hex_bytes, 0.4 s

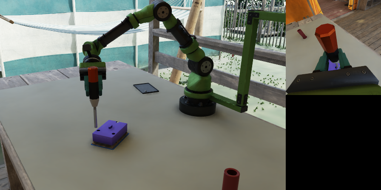R -168 350 962, 15 50 -85, -98 0 -18, 33. Camera 548, 0 35 94, 100 -1 0

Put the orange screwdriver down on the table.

8008067F7800800800FFF
